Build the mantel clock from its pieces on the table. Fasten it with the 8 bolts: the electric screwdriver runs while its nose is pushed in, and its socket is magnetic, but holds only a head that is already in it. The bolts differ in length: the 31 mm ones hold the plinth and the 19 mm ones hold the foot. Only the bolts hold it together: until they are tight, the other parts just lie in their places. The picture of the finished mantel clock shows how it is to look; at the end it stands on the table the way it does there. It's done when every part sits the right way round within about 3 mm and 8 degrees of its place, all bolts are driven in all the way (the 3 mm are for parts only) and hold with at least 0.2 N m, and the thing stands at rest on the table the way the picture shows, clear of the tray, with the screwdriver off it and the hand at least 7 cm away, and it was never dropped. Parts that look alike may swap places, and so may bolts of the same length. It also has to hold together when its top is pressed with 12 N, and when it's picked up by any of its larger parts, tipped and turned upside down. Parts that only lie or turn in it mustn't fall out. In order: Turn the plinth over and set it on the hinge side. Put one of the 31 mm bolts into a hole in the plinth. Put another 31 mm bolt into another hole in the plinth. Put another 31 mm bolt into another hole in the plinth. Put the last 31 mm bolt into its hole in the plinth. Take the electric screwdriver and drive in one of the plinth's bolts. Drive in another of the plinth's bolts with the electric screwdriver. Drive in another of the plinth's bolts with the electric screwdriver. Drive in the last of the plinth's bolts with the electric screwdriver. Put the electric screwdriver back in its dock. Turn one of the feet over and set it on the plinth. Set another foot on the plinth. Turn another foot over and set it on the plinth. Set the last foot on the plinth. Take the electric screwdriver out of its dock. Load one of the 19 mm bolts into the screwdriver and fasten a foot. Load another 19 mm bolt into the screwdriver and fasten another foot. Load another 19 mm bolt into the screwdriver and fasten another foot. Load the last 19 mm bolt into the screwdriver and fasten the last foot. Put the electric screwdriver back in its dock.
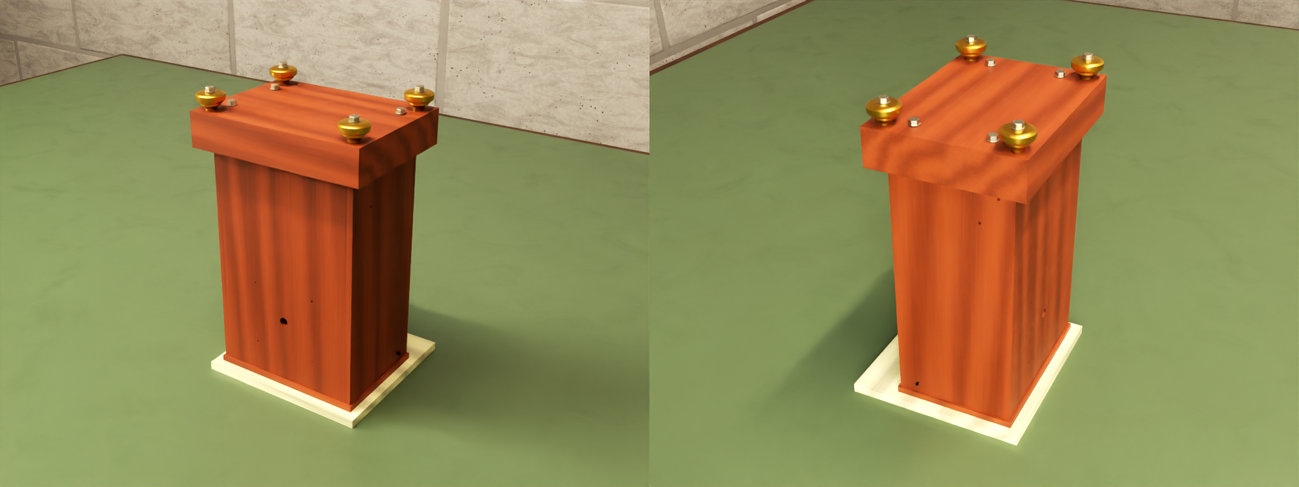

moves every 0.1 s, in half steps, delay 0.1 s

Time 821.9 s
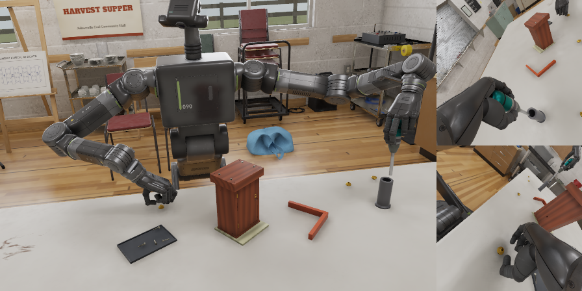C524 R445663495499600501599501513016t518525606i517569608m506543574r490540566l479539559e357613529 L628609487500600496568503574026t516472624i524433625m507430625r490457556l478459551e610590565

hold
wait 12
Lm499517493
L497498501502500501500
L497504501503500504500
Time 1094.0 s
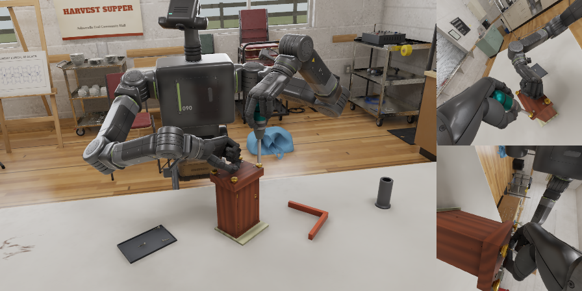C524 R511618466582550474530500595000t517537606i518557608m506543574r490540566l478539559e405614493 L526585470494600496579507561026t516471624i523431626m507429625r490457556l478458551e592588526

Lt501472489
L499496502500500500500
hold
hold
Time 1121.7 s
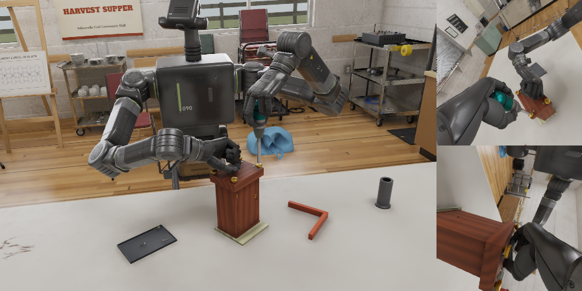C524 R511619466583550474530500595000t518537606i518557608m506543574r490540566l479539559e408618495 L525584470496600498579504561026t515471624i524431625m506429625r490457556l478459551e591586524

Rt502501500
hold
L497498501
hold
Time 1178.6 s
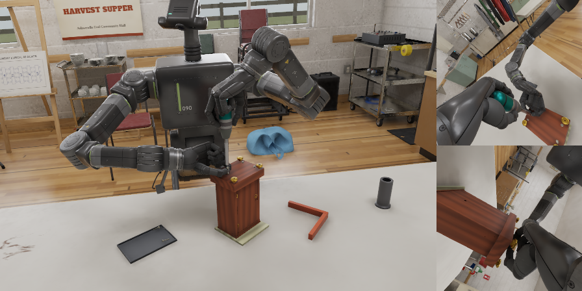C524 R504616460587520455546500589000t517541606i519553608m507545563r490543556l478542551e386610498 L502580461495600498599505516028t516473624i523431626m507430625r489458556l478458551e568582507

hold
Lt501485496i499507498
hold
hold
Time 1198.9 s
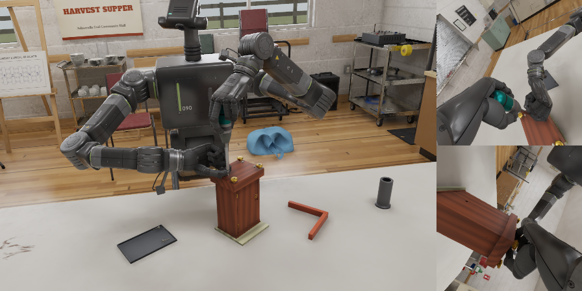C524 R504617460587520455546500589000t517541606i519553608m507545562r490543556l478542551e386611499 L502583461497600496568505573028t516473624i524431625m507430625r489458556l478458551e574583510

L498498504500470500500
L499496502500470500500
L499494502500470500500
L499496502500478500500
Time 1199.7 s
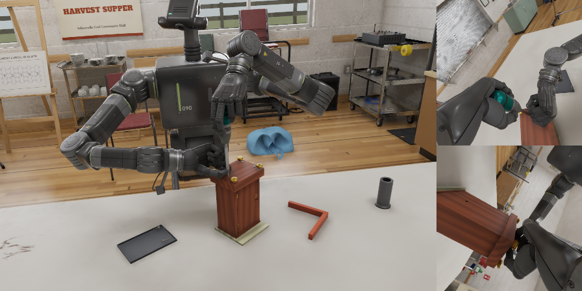C524 R503617460587520455546500589000t517541606i519553608m507545562r490543556l478542551e386611499 L501583461499600495544505590028t516473624i524431625m507430625r489458556l478458551e573581509

L501496503499538502500
L501496503499538502500
Rt502506496 L503496504500536500500
L501494503500536500500
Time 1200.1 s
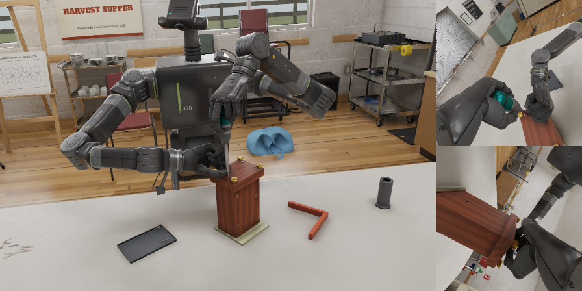C524 R504617460587520455546500589000t517541606i519554608m507545562r490543556l478542551e386611499 L502583461497600496566505575028t516473624i524431625m507430625r489458556l478458551e574583510

L501496503500538500500
L501496503500538500500
Rt501506496 L501496503500536500500
L501496503499536502500
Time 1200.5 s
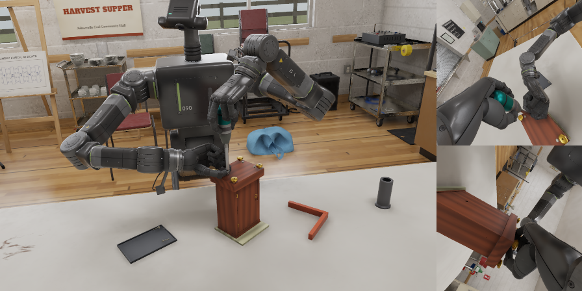C524 R504617460587520455546500589000t518541606i519554608m507545562r490543556l478542551e386611499 L502583461496600497586505551028t516473624i524431625m507430625r489458556l478458551e573585509

L499496502499536502500
L500496500500538500500
L502496501500538500500
L501496503500528500500
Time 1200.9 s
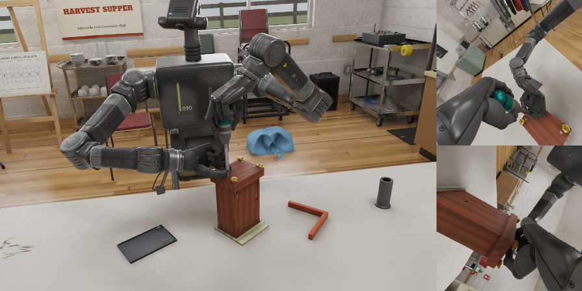C524 R504617460587520455546500589000t518541606i519553608m507545562r490543556l478542551e386611499 L502583461495600498596505529028t516473624i524431625m507430625r489458556l478458551e570585508

hold
L500498504
hold
hold
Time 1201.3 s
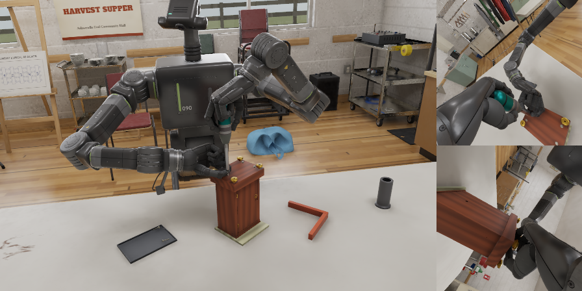C524 R504617460587520455546500589000t518541606i519553608m507545562r490543556l478542551e386611499 L502583461495600498598505517028t516473624i524431625m507430625r489458556l478458551e569585507

L499500502
hold
hold
L501500503
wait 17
Rt500506496
hold
hold
hold
hold
hold
hold
hold
hold
hold
hold
hold
Rt500505496i500497498
Rt500504497i500497499
Ri500498499m500500501
hold
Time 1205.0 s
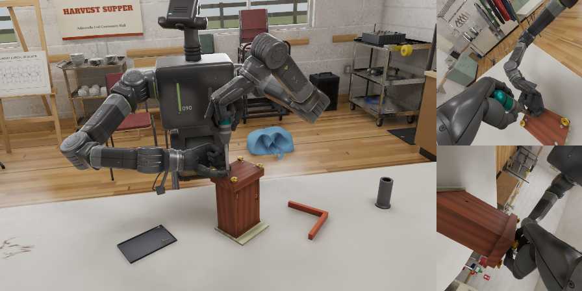C524 R504617460587520455546500589000t518541606i519554608m507545564r490543556l478542551e386611499 L502584461495600498598505517027t516473624i524431625m507430625r489458556l478458551e569585507

Rt500503498m500499502r500500501l500499501
Ri500499500
Rm500499502r500499502
Rl501500501
Rm500500502 L499498502
Rt500502498r500500501l501500501 L499494502
L501488503
L501482503
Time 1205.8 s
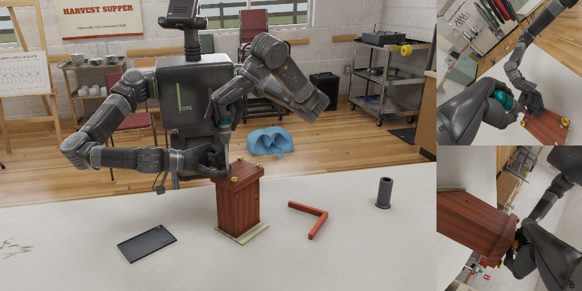C524 R504617460587520455546500589000t517541606i519554608m507544566r490542559l479541553e386611499 L502583461496600499598505517028t516473624i524431625m507430625r489458556l478458551e568585507

Ri500498499 L499478502
L499478502
L499478502
Rt501503499 L501478503
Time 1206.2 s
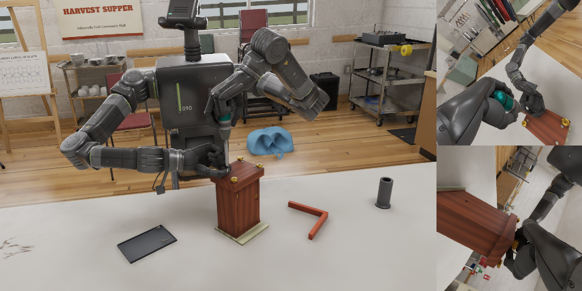C524 R504617460587520455546500589000t517542604i519553607m507544566r490542559l479541553e386611499 L502579461495600498598505517028t516473624i524431625m507430625r489458556l478458551e568582506

Rt500501500i500499499l500499501 L501484503
L501488503
Rt500501500
hold
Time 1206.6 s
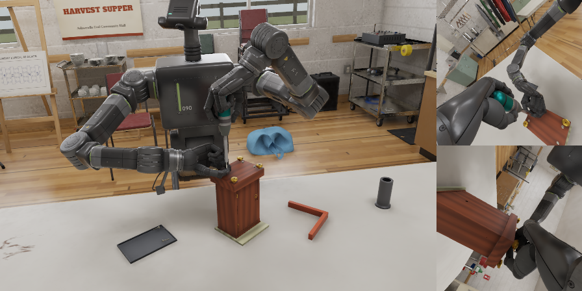C524 R504617460587520455546500589000t518542605i519553607m507544566r490542559l479540554e386611499 L502577461495600498598505517028t516473624i524431625m507430625r489458556l478458551e567581506

hold
hold
Ri500498499
hold
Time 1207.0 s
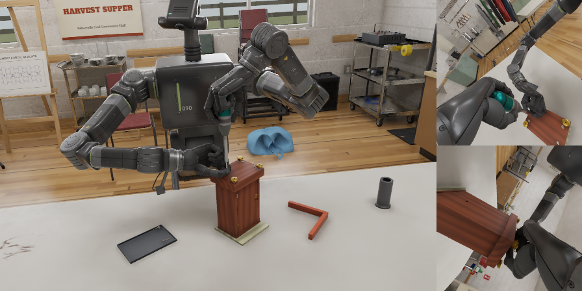C524 R504617460587520455546500589000t518542605i519553607m507544566r490542559l478540554e386611499 L502577461495600498598505517028t516473624i524431625m507430625r489458556l478458551e567581506

hold
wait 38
R499496502 L501494503
R495490504 L501490503
R495484509501498503500 L501484498500492500500
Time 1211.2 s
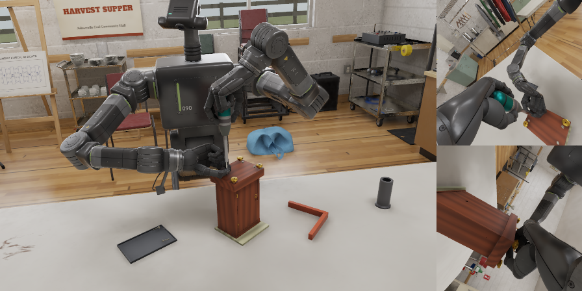C524 R503617460587520455546500589000t518542605i519553607m507544566r490542559l478540554e386611499 L502577461495600498598505517028t516473624i524431625m507430625r489458556l478458551e567581506

R502476514504494509500 L506478488500478500500
R515474519508488520500m500500501r500500501 L513482475500462500500e514480507
R539482525513480536500t500499501i500501500m500500502r500500502l500500502 L517492466500448500500
R548498525515476541500t500496501i500503500m499501504r500498504 L517504466498448499500
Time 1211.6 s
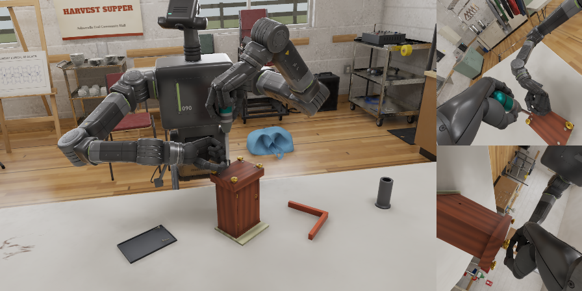C524 R504613462587528459542500591000t518542605i519553607m507544567r490542559l478540554e387605496 L503574458496600498595505532028t516473624i524431625m507430625r489458556l478458551e568578507

R538514517511482531500t500495501i499504500m499501504r500499503 L515516474498458499500
R518522509507492517500t500496501m500501504l500500502 L508520484500474500500
R504516506m500500502r500500502 L500516496500488500500
R498506504m500500502r500500502l500500502e501496498 L496506503
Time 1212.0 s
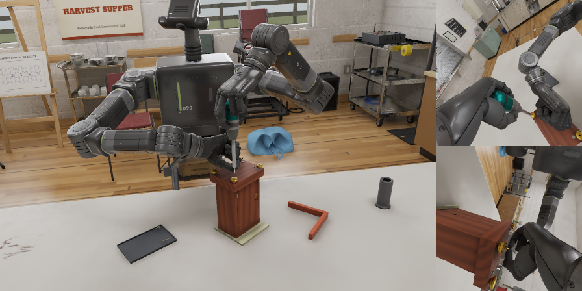C524 R512616466583550474530501595000t518538606i519556607m506545571r490540563l478540556e399597489 L507578451497600497580505559028t516473624i524431625m507430625r489458556l478458551e571578508

R497502501r500500502 L498500504
Rr500500502l501499502
Rm500499501 Lt501486497
hold
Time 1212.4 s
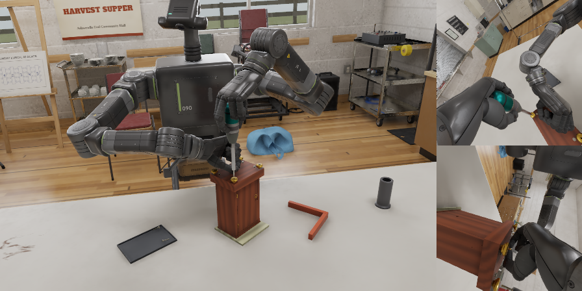C524 R511618466582550474530501595000t517537606i518557608m506545573r490540565l478540559e399596488 L506579451497600497579505561028t516473624i524431625m507430625r489458556l478458551e572579509

Rm500499501
R498498504m500500501 Lt501485496
hold
hold
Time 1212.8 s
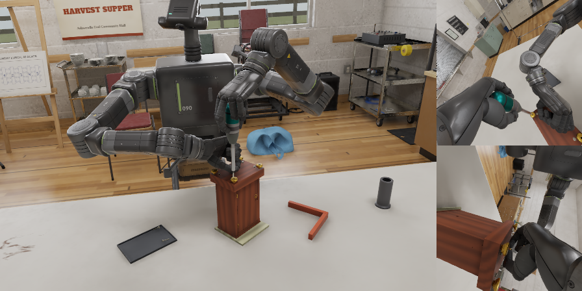C524 R512618466582550474530501595000t517537606i518557608m506543574r490540566l479539559e398596488 L506579451497600497580505560028t516473624i524431625m507430625r489458556l478458551e572579509

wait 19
Lt502485496
hold
hold
Lt501485496
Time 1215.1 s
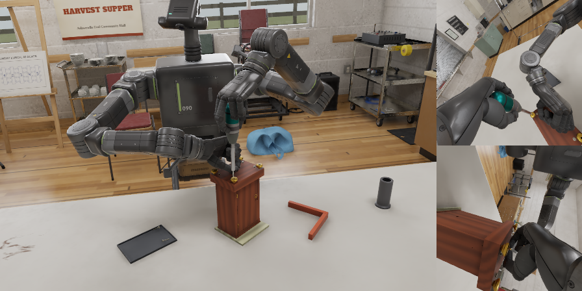C524 R511618466582550474530501595000t517537606i518557608m506544574r490540566l479539559e398596489 L506579451497600497580505560028t516473624i524431625m507430625r489458556l478458551e572579509

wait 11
L499498502
L499500502
L501500503
L500500504
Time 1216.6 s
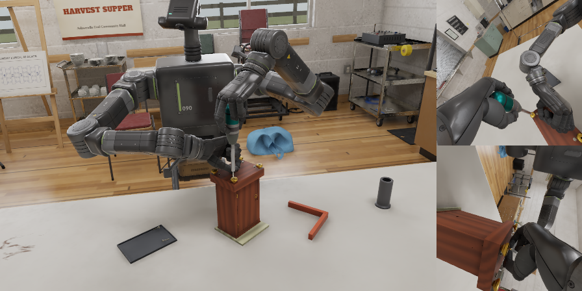C524 R511618466582550474530501595000t517537606i518557608m506544574r490540566l479539559e398596489 L506580451497600497580505560028t516473624i524431625m507430625r489458556l478458551e572580509

hold
L499498502
L499498502
L499500502
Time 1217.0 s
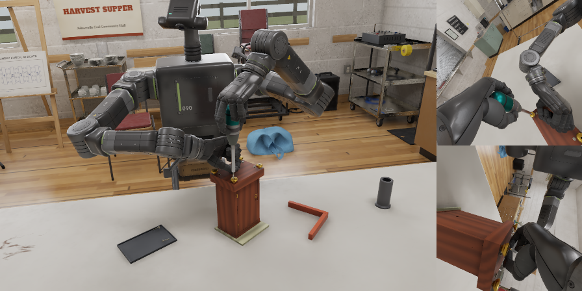C524 R511618466582550474530501595000t517537606i518557608m506544574r490540566l479539559e398596489 L507580451497600497580505560028t516473624i524431625m507430625r489458556l478458551e572580509

hold
L499496502t500485496
hold
hold
hold
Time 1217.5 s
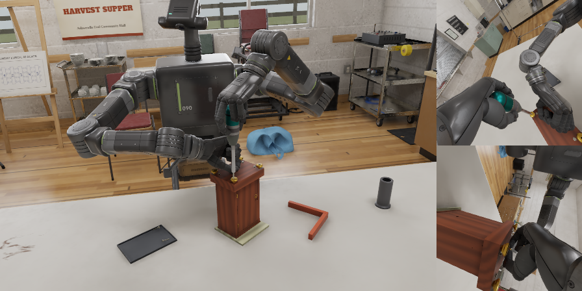C524 R511618466582550474530501595000t517537606i518557608m506544574r490540566l479539559e398597489 L507580451497600497580505560028t516473624i524431625m507430625r489458556l478458551e572580509

Lt501485496
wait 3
L500492504
hold
L498492504
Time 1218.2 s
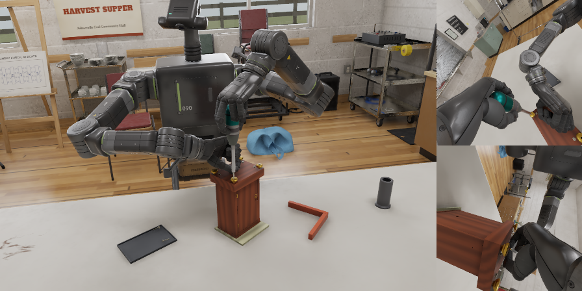C524 R511618466582550474530500595000t517537606i518557608m506544574r490540566l479539559e398597489 L507580451497600497580505560028t516473624i524431625m507430625r489458556l478458551e572580509

hold
Lt502485496
hold
hold
hold
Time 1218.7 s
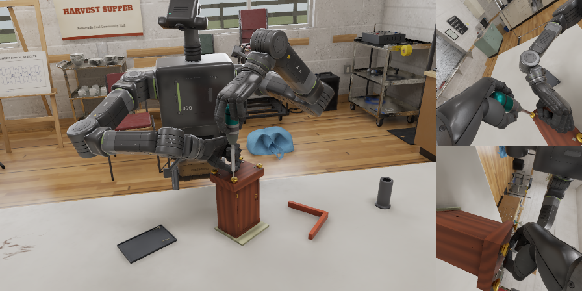C524 R511618466582550474530501595000t517537606i518557608m506544574r490540566l479539559e398596489 L506580451497600497580505560028t516473624i524431625m507430625r489458556l478458551e572580509

hold
hold
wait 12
Lt501485495
hold
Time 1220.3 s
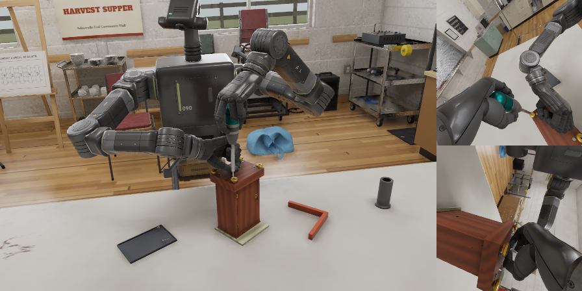C524 R511618466582550474530501595000t517537606i518557608m506544574r490540566l479539559e398596489 L506580451497600497580505560028t516473624i524431625m507430625r489458556l478458551e572580509

hold
Lt501485496
hold
hold
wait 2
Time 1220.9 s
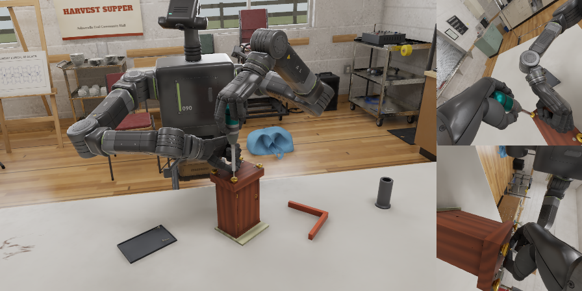C524 R511618466582550474530501595000t517537606i518557608m506544574r490540566l479539559e398596489 L506580451497600497580505560028t516473624i524431625m507430625r489458556l478458551e572580509

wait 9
L501498503
hold
hold
L499498502
hold
L499498502
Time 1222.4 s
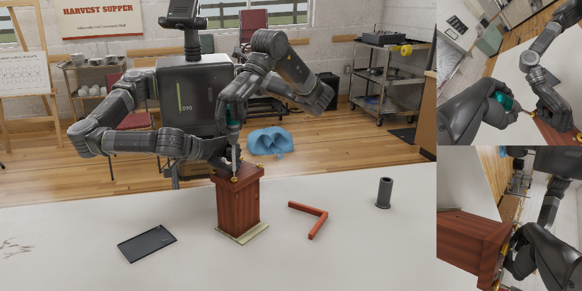C524 R511618466582550474530501595000t517537606i518557608m506544574r490540566l479539559e398596489 L507580451497600497580505560028t516473624i524431625m507430625r489458556l478458551e572580509

L501498503
hold
L499496502
Lt500485496
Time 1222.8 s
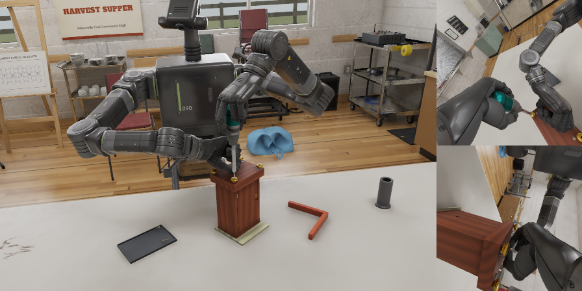C524 R511618466582550474530501595000t517537606i518557608m506544574r490540566l479539559e398596489 L507580451497600497580505560028t516473624i524431625m507430625r489458556l478458551e572580509

hold
hold
Lt501485496
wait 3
L500492504
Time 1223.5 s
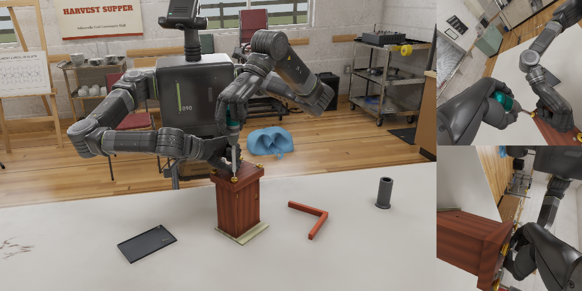C524 R511618466582550474530501595000t517537606i518557608m506544574r490540566l479539559e398596489 L507580451497600497580505560027t516473624i524431625m507430625r489458556l478458551e572580509

L501490503
hold
hold
L498496504
